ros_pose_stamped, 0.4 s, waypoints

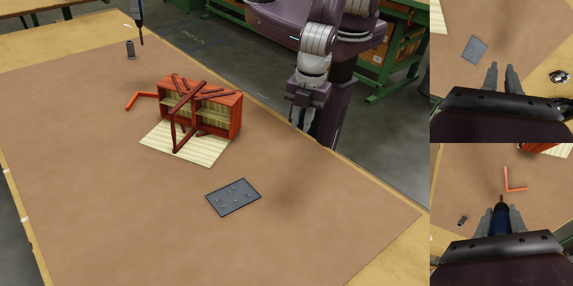R 403 -499 347, 0 1 -100, 70 72 0, 34. L 362 305 288, 0 0 -100, -38 92 0, 20. Base. Camera 944 729 802, -45 -62 -64, -80 59 0
right_pose: {position: {x: 0.4026, y: -0.4994, z: 0.3473}, orientation: {x: -0.375, y: -0.927, z: -0.003, w: 0.002}}
right_gripper: {position: 0.0343}
left_pose: {position: {x: 0.3621, y: 0.3051, z: 0.2876}, orientation: {x: 0.195, y: -0.981, z: -0.001, w: 0.000}}
left_gripper: {position: 0.0202}
base: {forward: 0.0000, left: 0.0000, turn_left: 0.000}

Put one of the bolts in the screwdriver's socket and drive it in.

right_pose: {position: {x: 0.3886, y: -0.4295, z: 0.3496}, orientation: {x: -0.321, y: -0.947, z: -0.002, w: 0.002}}
right_gripper: {position: 0.0000}
left_pose: {position: {x: 0.3951, y: 0.2804, z: 0.2355}, orientation: {x: 0.274, y: -0.962, z: 0.000, w: 0.000}}
left_gripper: {position: 0.0037}
